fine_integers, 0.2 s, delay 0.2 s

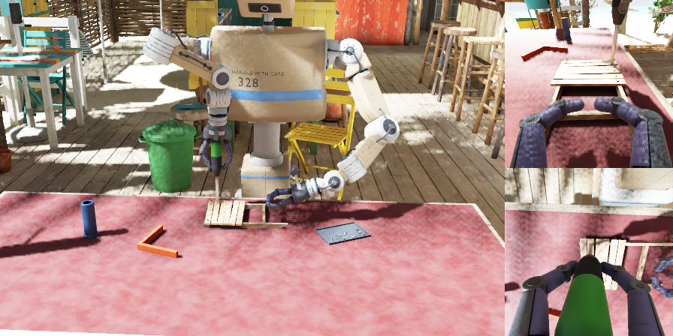R 258 -160 158, 0 -4 -100, 0 100 -4, 28, tips 0 -22 146, 0 22 146. L 322 9 54, 4 -94 -35, -100 -5 0, 12, tips 0 15 130, 0 -14 131. Base. Camera 1936 49 828, -93 -5 -37, -5 100 0
25794,-15955,15819,-6,31364,-622,2781,0,-2237,14567,0,2204,14635,32183,853,5427,15048,-14354,10464,1202,0,1480,13001,0,-1383,13103,0,0,0

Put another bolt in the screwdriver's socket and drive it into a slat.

25741,-16003,15959,-3,31375,-597,1294,0,401,13443,0,-1812,12432,32202,848,5416,15049,-14352,10462,1213,0,1473,13001,0,-1474,13114,-2,23,1
